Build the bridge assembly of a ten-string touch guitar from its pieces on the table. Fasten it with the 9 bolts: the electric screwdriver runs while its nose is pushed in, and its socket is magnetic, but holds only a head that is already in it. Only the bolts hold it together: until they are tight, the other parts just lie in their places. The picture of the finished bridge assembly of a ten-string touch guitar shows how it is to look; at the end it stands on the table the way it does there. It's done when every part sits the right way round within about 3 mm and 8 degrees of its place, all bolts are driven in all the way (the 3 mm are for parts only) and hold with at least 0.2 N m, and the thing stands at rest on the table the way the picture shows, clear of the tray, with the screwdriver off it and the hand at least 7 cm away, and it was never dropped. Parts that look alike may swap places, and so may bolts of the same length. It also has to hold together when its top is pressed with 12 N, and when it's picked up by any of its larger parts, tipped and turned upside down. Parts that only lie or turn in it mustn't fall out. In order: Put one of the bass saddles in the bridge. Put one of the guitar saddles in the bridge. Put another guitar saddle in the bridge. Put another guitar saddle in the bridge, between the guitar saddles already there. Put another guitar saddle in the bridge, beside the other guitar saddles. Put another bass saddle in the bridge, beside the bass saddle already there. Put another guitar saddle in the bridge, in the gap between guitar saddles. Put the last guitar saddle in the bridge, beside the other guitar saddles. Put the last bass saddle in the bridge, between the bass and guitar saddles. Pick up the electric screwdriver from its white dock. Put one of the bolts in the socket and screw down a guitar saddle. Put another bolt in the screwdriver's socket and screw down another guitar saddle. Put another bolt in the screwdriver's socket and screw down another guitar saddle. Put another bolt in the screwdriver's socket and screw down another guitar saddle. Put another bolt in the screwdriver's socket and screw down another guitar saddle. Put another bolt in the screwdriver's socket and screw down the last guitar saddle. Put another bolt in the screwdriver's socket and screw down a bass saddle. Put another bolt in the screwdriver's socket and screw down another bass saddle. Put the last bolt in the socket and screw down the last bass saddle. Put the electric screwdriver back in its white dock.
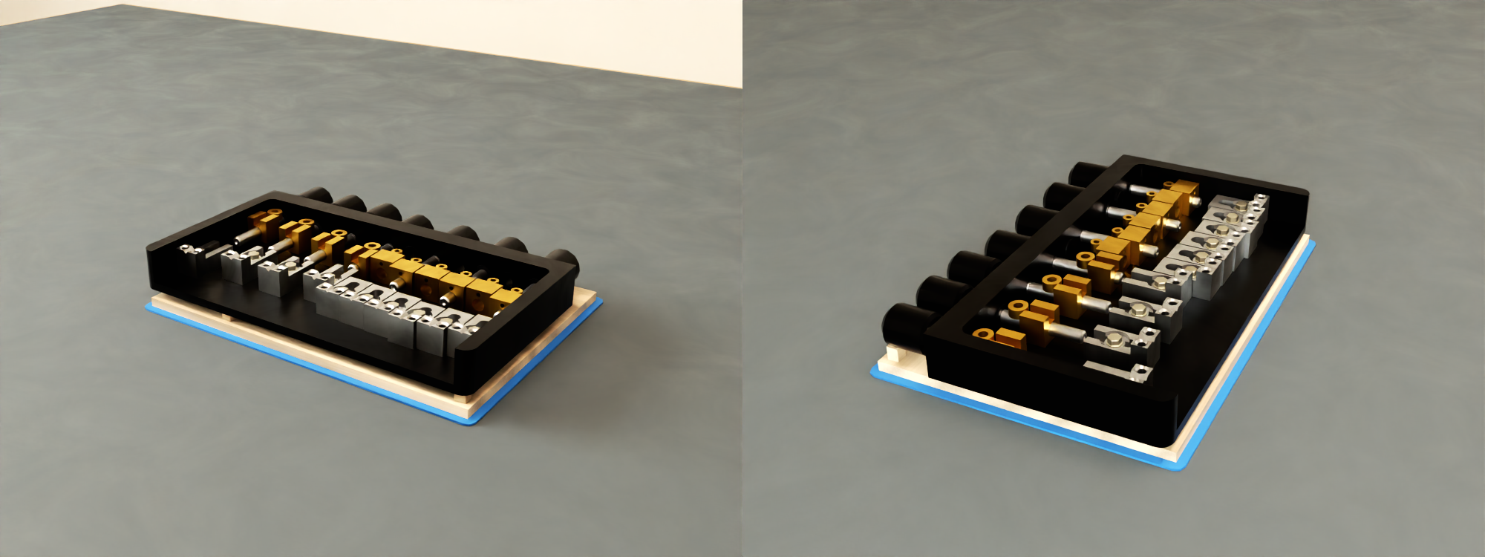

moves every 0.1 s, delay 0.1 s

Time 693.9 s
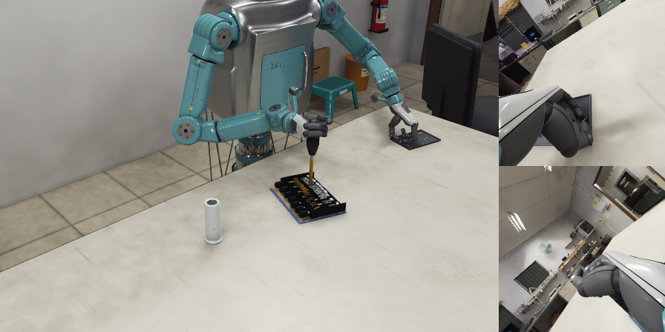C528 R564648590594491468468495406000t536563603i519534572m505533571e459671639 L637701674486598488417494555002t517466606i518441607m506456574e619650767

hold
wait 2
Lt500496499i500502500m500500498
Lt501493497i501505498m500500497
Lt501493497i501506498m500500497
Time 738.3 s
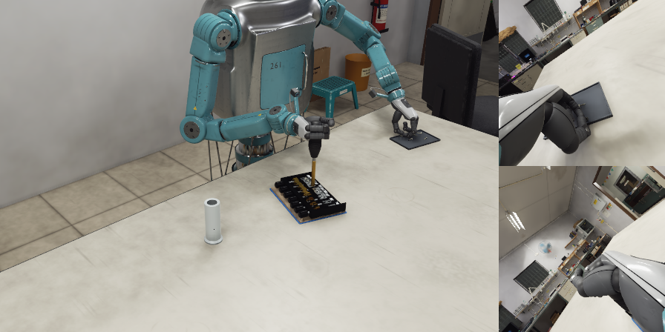C528 R565648587594491468468496405000t536563603i520534572m506533571e465675650 L642701685492598484429506570000t519457602i519446606m507456569e620637781

Li501505497m500500497
Lm500500497
Lt500497500i501506498m500500497
L500503501m500499498
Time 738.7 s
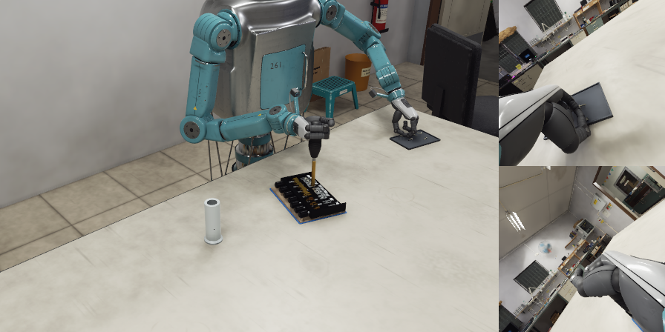C528 R565648587594491468468496405000t536563603i520534572m506533571e465675650 L642701685492598483429506570000t519457603i519446606m507456565e620637781

L499505502i501506497m500499498
Rm499511486 L499507503t500496499
hold
hold
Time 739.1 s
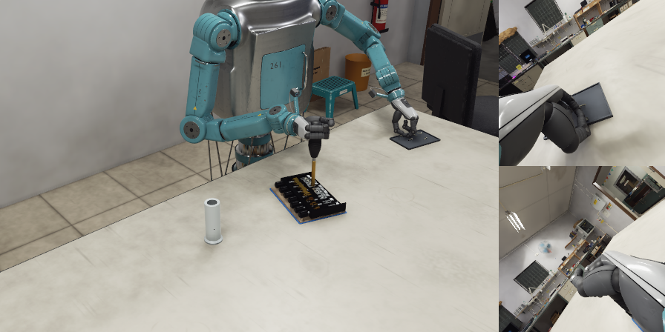C528 R565648587594491468468496405000t536563603i520534572m505533571e465675650 L642701685492598483429507570000t519456603i519446607m507455563e620637781

R501500500500500501500 L499504502
L499501502
Rm500511486 L499498502i501507497
L499495502
L499491501
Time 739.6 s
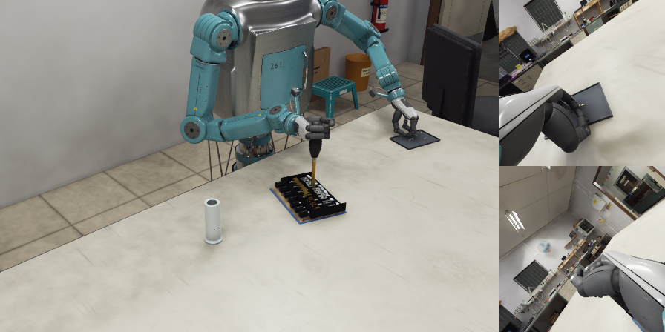C528 R565648587594491468468496405000t536563603i520534572m505533571e465675650 L642701686492598484429506570000t519456604i519446607m507455563e620636781

Rm501511486 L499490500t500496498i501507496
L500494500
Ri502510484
Lt500495498
